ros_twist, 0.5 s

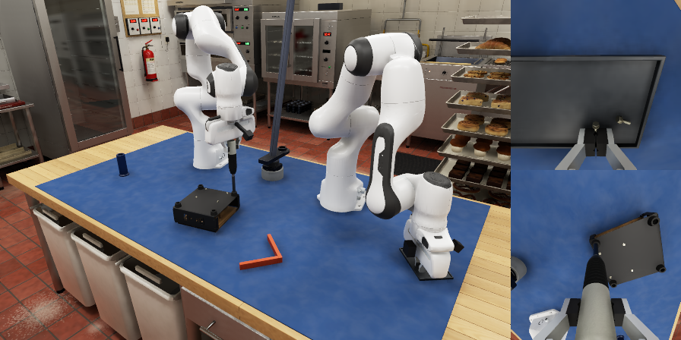R 338 62 263, 0 -1 -100, 98 -17 0, 30. L 291 729 15, 0 0 -100, 77 63 0, 2. Camera 1257 891 717, -72 -57 -40, -61 79 -3

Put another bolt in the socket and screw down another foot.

right_twist: {linear: {x: 0.000, y: 0.000, z: 0.000}, angular: {x: 0.00, y: 0.00, z: 0.00}}
right_gripper: {position: 0.000}
left_twist: {linear: {x: 0.007, y: -0.022, z: 0.032}, angular: {x: -0.05, y: -0.01, z: 0.11}}
left_gripper: {position: 0.000}
